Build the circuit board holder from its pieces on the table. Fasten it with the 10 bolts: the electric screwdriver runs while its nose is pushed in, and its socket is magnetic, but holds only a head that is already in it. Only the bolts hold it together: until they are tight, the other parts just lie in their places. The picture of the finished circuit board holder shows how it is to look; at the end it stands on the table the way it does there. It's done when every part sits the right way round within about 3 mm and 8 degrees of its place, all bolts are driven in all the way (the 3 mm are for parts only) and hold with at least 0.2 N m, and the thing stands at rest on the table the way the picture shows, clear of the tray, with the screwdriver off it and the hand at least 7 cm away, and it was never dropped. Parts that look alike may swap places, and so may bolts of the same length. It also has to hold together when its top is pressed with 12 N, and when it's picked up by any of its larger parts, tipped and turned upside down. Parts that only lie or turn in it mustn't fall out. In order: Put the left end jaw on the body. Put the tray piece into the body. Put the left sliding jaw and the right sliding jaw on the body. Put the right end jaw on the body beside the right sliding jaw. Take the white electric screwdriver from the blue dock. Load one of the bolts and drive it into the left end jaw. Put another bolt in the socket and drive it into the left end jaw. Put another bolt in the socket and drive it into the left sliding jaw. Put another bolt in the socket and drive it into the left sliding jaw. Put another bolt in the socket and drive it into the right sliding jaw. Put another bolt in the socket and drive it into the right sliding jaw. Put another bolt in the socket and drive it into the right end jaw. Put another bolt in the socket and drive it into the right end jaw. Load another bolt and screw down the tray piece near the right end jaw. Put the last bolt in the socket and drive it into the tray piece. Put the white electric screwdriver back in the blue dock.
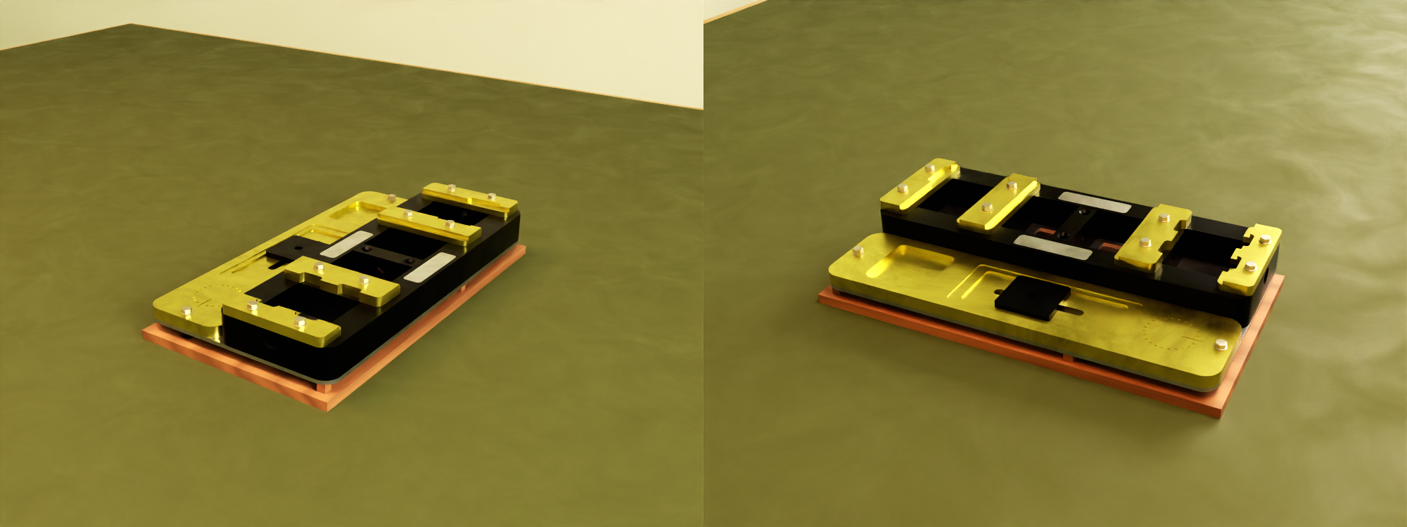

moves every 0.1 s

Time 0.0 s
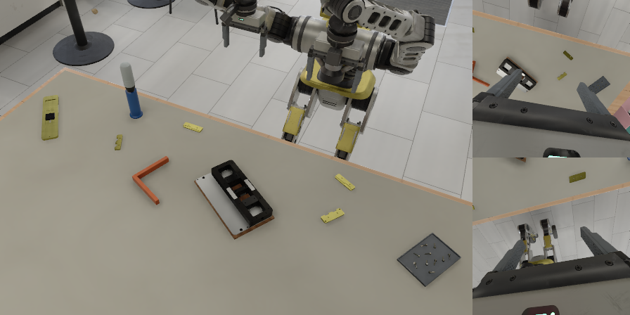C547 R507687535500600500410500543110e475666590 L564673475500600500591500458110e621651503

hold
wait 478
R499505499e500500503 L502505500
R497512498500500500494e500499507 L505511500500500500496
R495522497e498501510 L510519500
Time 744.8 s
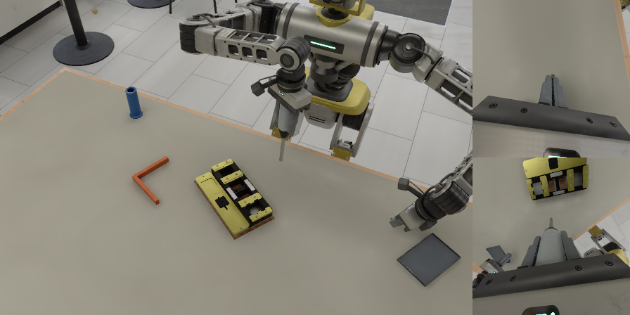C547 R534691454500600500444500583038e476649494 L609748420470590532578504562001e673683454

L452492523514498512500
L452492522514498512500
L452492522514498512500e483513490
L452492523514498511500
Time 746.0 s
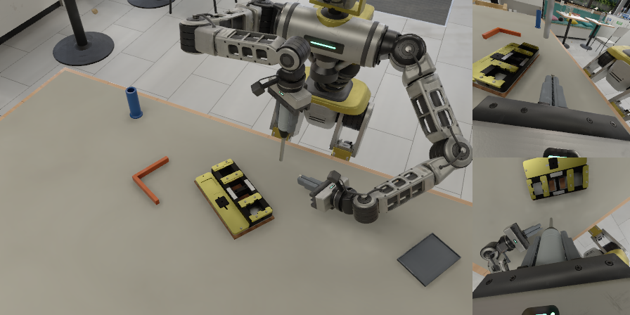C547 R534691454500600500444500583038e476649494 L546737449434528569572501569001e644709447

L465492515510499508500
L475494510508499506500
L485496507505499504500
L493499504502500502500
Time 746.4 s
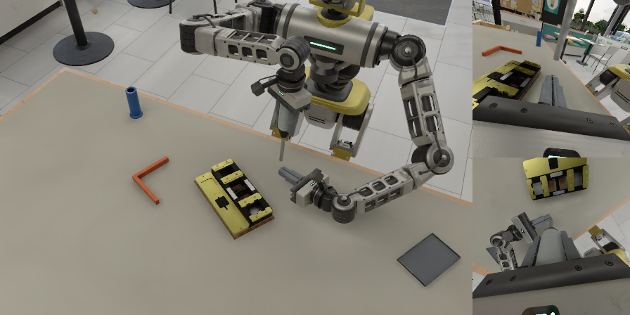C547 R534690454500600500444500583038e476650494 L534734454431513571572500570001e635715447

hold
hold
hold
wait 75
R500501500
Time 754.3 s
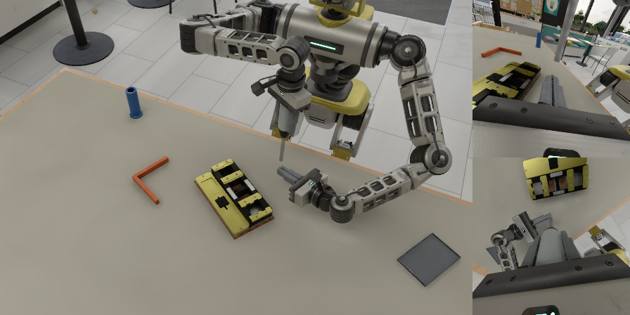C547 R534691454500600500444500583038e476650494 L533734454431512571572500570001e634715447

R500504500
R500507500
R500509501
R501509501
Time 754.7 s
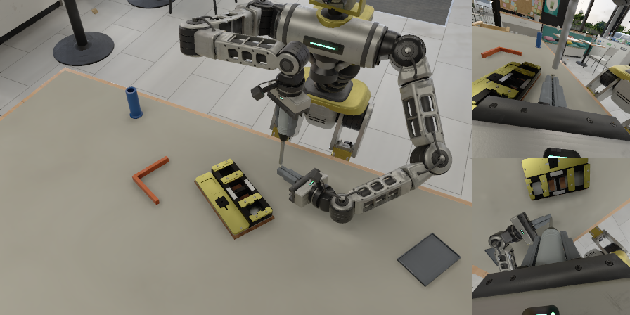C547 R534694454500600500444500583038e475651494 L533734454431512571572500570001e634715447

R500508500
R500506500 L500499500
R500504500
R500503500
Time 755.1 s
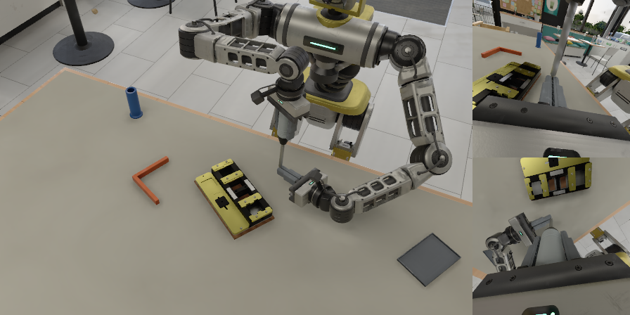C547 R534697454500600500444500583038e475653494 L533734454431513571572500570001e635715447

R500502500
R500503500
R500504500
R500505500
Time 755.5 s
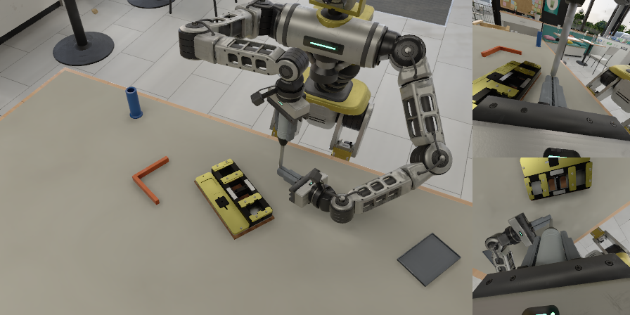C547 R534698454500600500444500583038e475654494 L533734454431513571572500570001e635715447

R500505500
R500505500 L500497500501500501500
hold
hold
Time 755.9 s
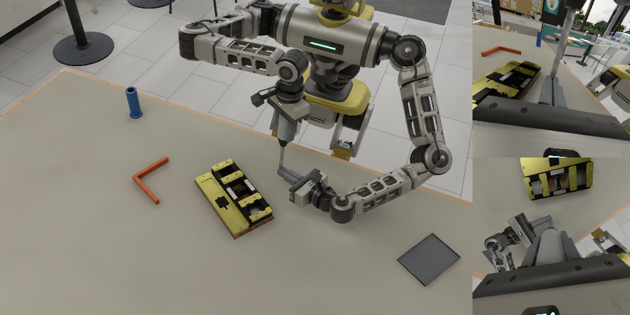C547 R534699454500600500444500583038e474654494 L533734454431513571572500570001e635715447

hold
hold
hold
R500501500
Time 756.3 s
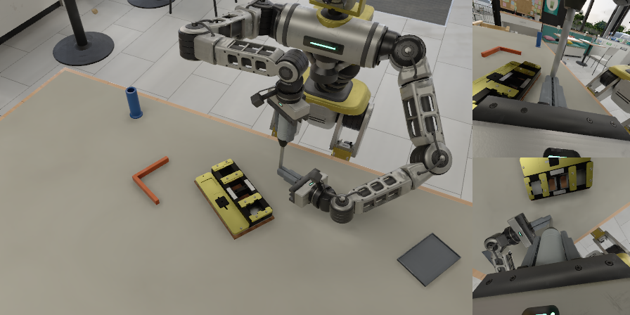C547 R534699454500600500444500583038e474654494 L533734454431513571572500570002e634715447

R500500501
R500500501
R500500500
hold
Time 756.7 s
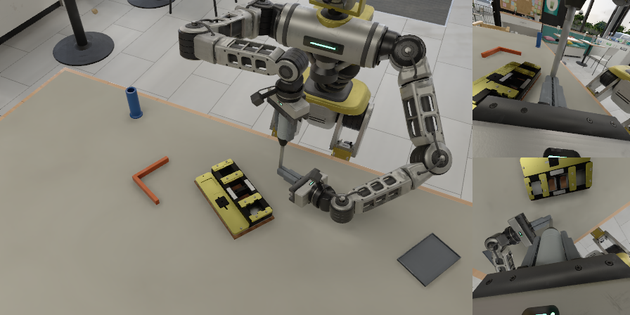C547 R534698454500600500444500583038e474654494 L533734454431512571572500570001e634715447

hold
hold
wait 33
L500499500500500500515
L500499500500500500508
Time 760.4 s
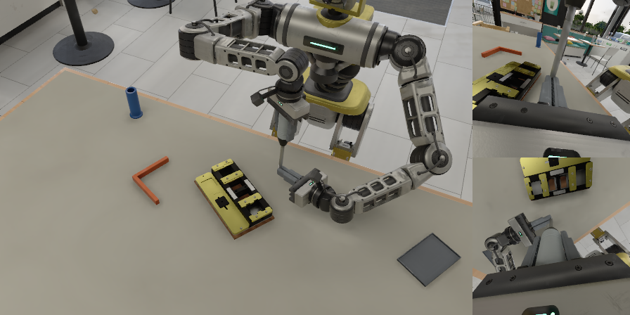C547 R534698454500600500444500583038e475654494 L533734454431512571572500570015e635715447

hold
hold
hold
R500497500 L501501499
R500496500 L502501498
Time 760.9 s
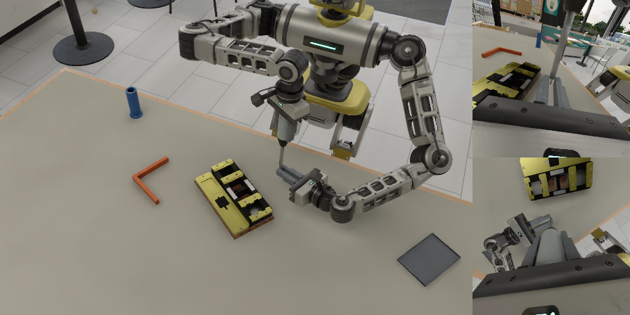C547 R534699454500600500444500583038e475654494 L534734454431512571572500570010e635715447

R500493500 L505501495
R499490501 L507501492500500500507
R495490502 L510499489
R490493502 L514497485500500500517
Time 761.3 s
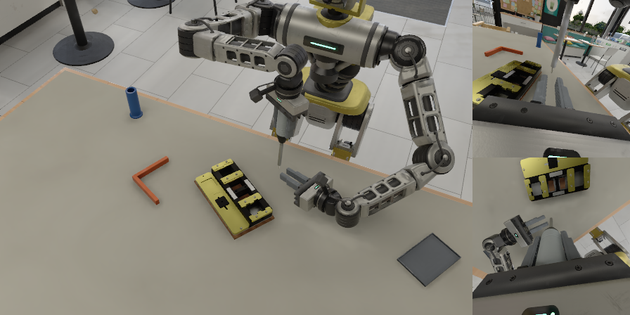C547 R532695454500600500444500583038e474653495 L537733450431512571572500570030e636714447

R480499504 L519494480
R470504506 L523491476500500500514
R460509508 L526489472
R455512509 L528487470500500500503
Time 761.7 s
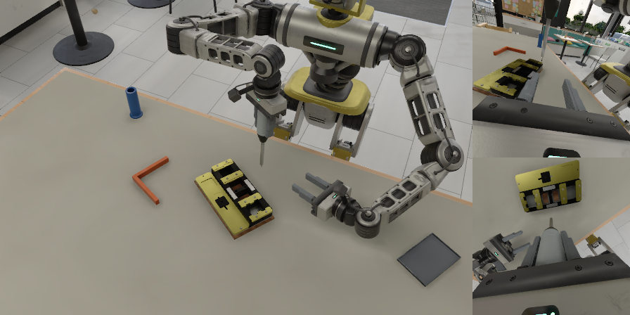C547 R518698457500600500444500583038e465655502 L548729439431512571571500570050e640710446

R452514510e473509532 L526488472
R451514510 L522489477
R451514509 L516492484
R452514508 L510495490
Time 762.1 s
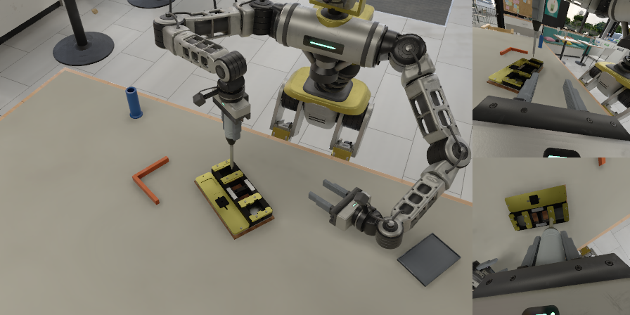C547 R496705461500600500444500583038e454660516 L557725430431512571572500570050e642706444

R454514508 L505497495
R458513508
R466513507
R475511506
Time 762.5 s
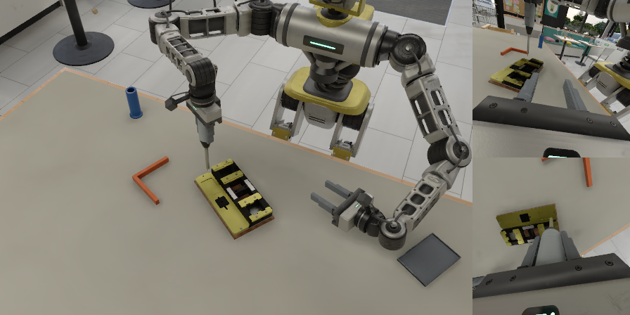C547 R479712464500600500444500583038e449664528 L558725429431512571572500570050e642705443

R486508503
R494505501
hold
R500500500
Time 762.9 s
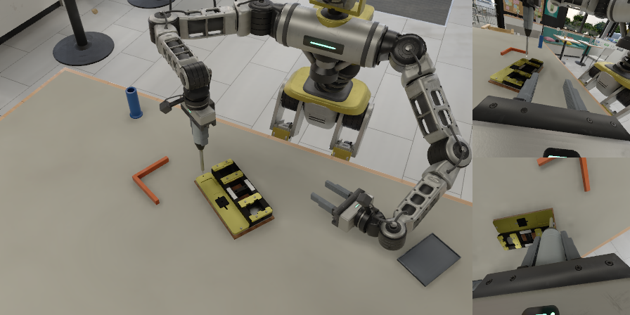C547 R476714464500600500444500583038e448666530 L558725429431512571572500570050e642705443

R500499500 L500500500
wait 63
R500500500
R501502501
R501504501
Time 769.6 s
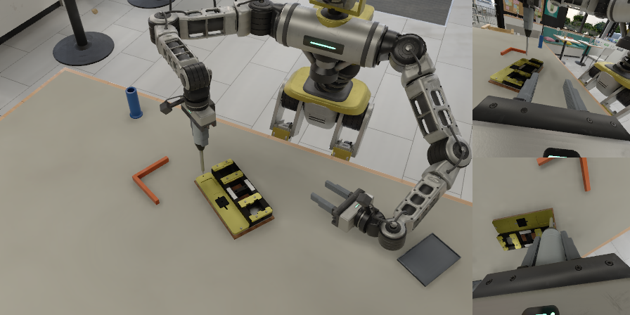C547 R476715464500600500444500583038e448666530 L558725429431512571572500570050e642705443

R500505501
R500504500
R500503500
R501503500
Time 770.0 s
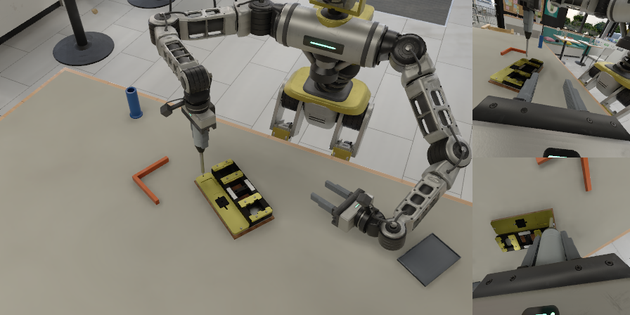C547 R476717464500600500444500583038e448667531 L558725429431512571572500570050e642705443

R500503500
R500502500
R500501501
R500501501
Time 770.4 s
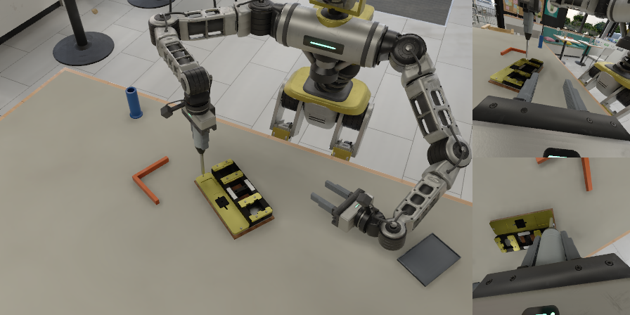C547 R476718464500600500444500583038e448667531 L558725429431512571572500570050e642705443

hold
hold
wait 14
R500501500
R500504500
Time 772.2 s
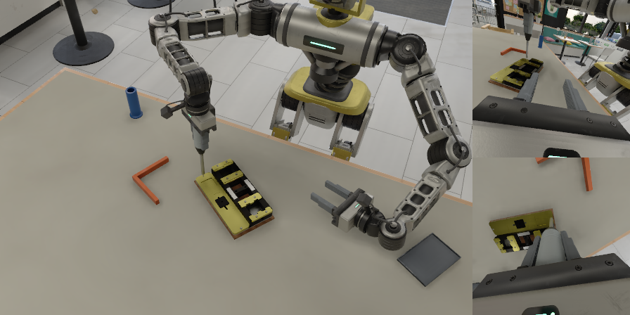C547 R476719464500600500444500583038e448668531 L558725429431512571572500570050e642705443

R500506500
R501505500
R500506500
R500506500
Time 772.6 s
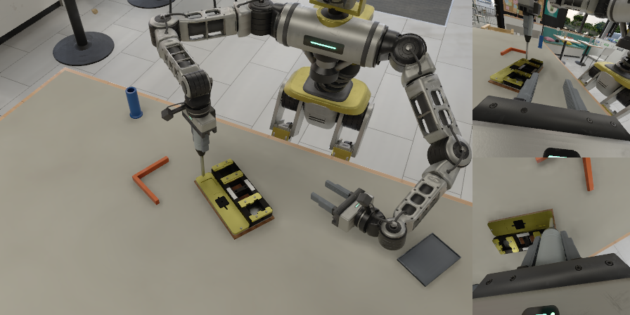C547 R476721464500600500444500583038e448669531 L558725429431512571572500570050e642705443

hold
hold
hold
hold
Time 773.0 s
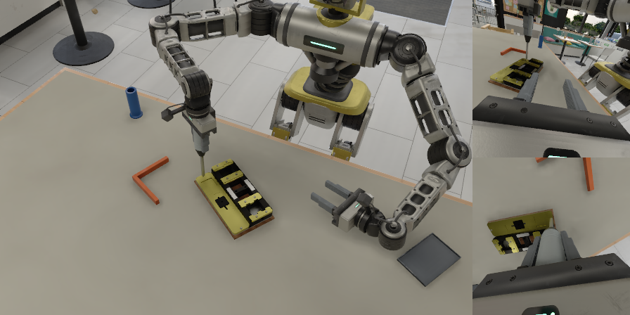C547 R476721464500600500444500583038e448669531 L558725429431512571572500570050e642705443

Re500507500
R500505500 Le500498499
hold
hold
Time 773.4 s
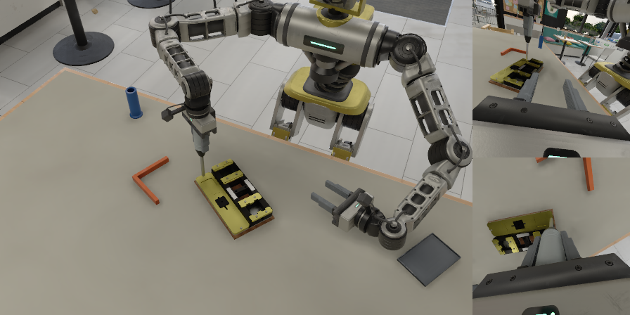C547 R476721464500600500444500583038e448669531 L558724429431512571572500570050e642705443

hold
R500505500
R500506500
hold
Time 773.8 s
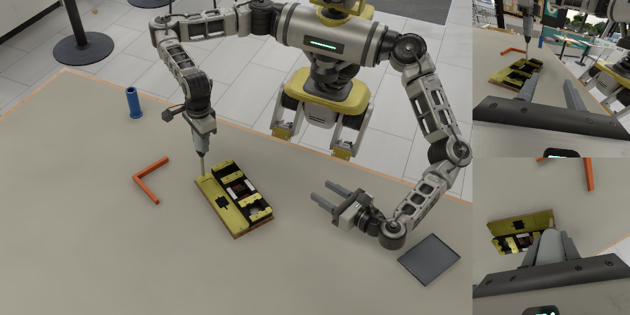C547 R476722464500600500444500583038e448669531 L558725429431512571572500570050e642705443

hold
hold
R500506500
hold
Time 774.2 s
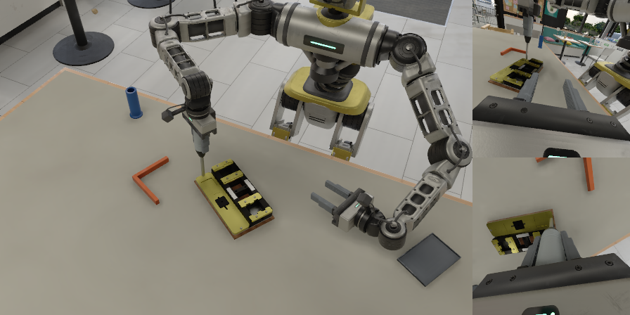C547 R476722464500600500444500583038e448669530 L558725429431512571572500570050e642705443

hold
hold
hold
R500506500
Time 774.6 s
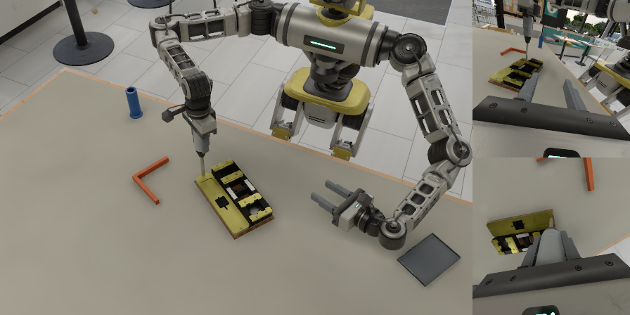C547 R476722464500600500444500583038e448669530 L558725429431512571572500570050e642705443

hold
hold
hold
hold
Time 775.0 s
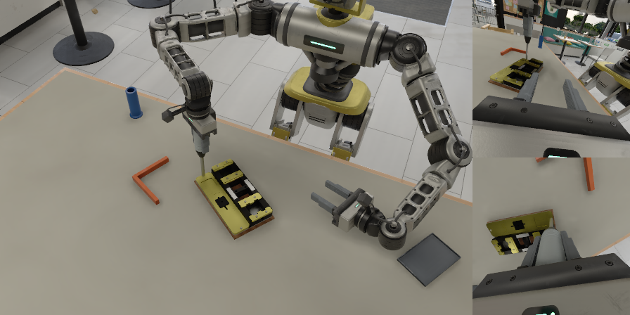C547 R476722464499600500444500583038e448669530 L558725429431512571572500570050e642705443

R500506500
hold
hold
hold
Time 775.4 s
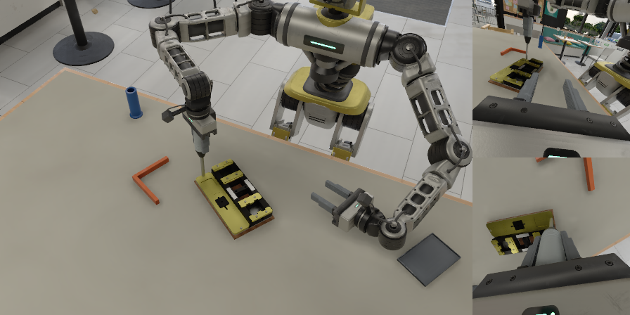C547 R476722464499600500444500583038e448670530 L558725429431512571572500570050e642705443

hold
hold
hold
R500506500
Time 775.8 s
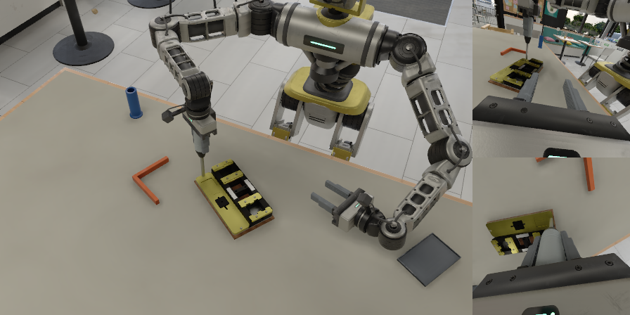C547 R476722464499600500444500583038e448670530 L558725429431512571572500570050e642705443

hold
hold
hold
hold
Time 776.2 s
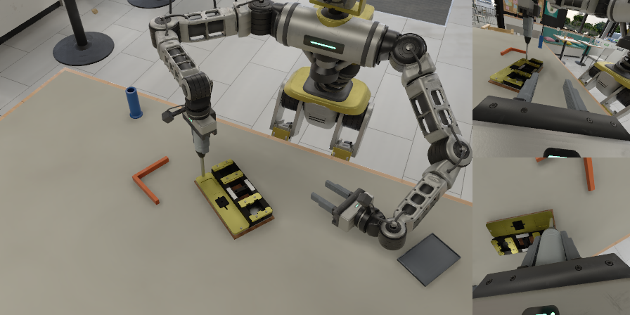C547 R476722464499600500444500583038e448670530 L558725429431512571572500570050e642705443

hold
hold
hold
R500506500
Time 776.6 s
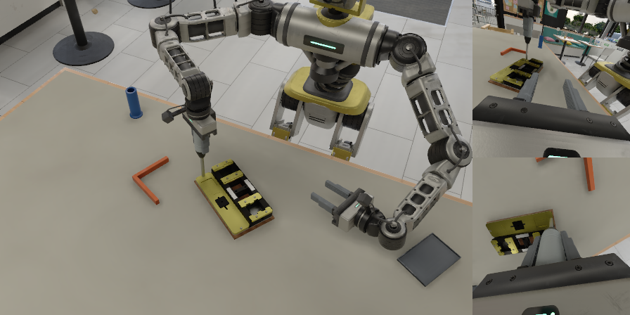C547 R476722464500600500444500583038e448670530 L558725429431512571572500570050e642705443

hold
hold
hold
hold
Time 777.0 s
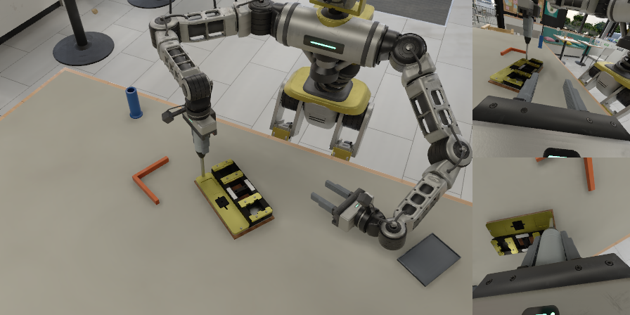C547 R476723464499600500444500583038e448670530 L558725429431512571572500570050e642705443

hold
hold
hold
hold
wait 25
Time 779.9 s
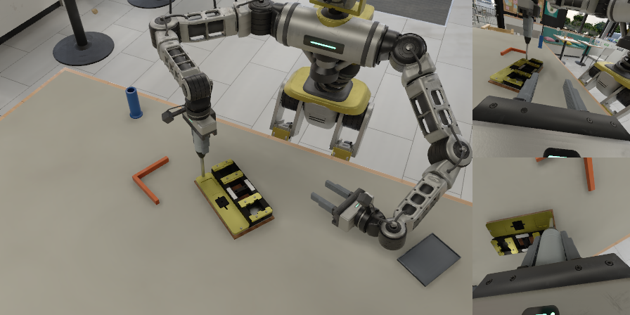C547 R476723464499600500444500583038e448670530 L558725429431512571572500570050e642705443

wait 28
R500504500
R500503500
R500499500
R500495501
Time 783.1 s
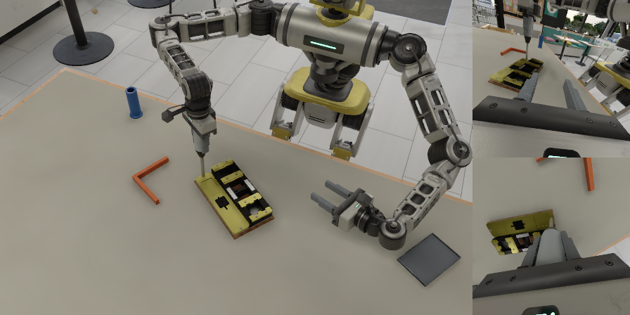C547 R476722464500600500444500583038e448669530 L558725429431512571572500570050e642705443

R499490502
R497480504500501500500
R494471507500502500500
R491466511500503500500
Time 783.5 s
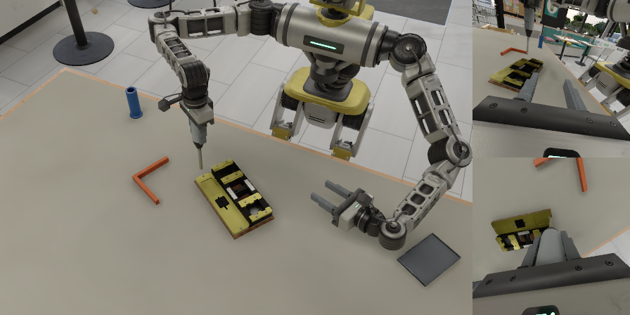C547 R474713467500600500445500584038e447667533 L558725429431512571572500570050e642705443

R487463516500504500500
R483461520500505500500
R479465524500506500500
R475474528501506500500
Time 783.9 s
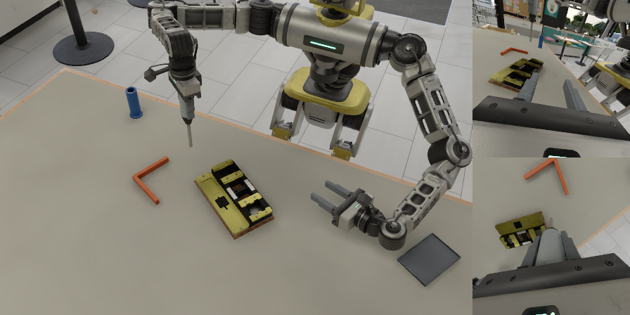C547 R466697476500600499452501588038e446662541 L558725429431512571572500570050e642705443

R472483532501505500500
R470491536500505500500
R469497539500505501500
R468499540500505501500
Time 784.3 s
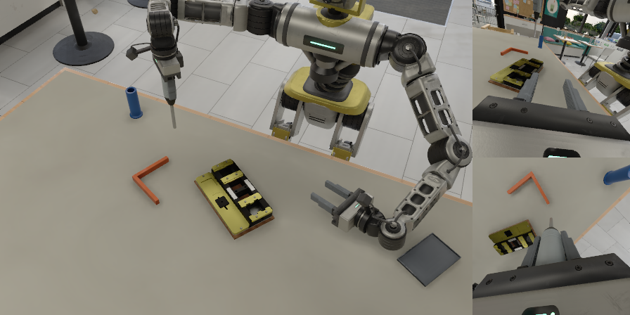C547 R452694492499600500459500591038e445663558 L558725429431512571572500570050e642705443

R467499539500505500500
R467499539501506500500
R467499539501506500500
R467498539500505500500
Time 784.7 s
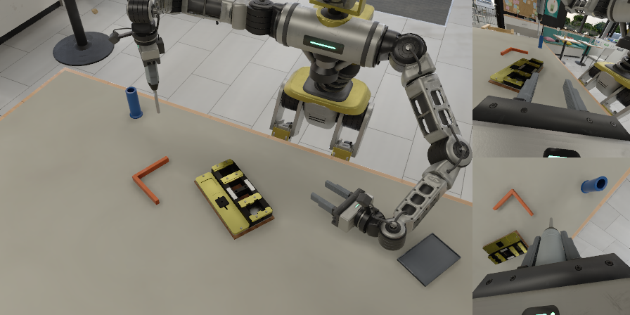C547 R437694509500600500467500594038e448665574 L558725429431512571572500570050e642705443

R467497540500505500500
R467498540500505501500
R467499539500505501500
R466499539500506500500e508505515
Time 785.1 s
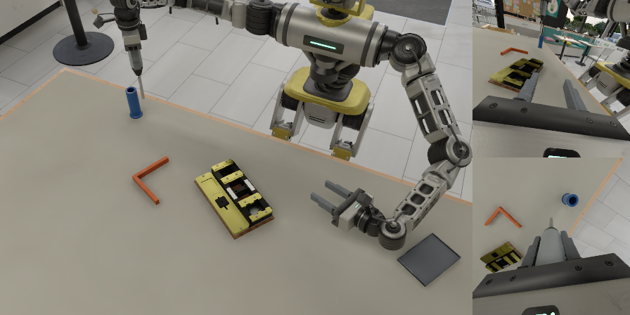C547 R422694527500600499475500597038e453666585 L558725429431512571572500570050e642705443

R468500537501505500500
R473500533501504500500
R479499526500504501500
R485498517500503501500
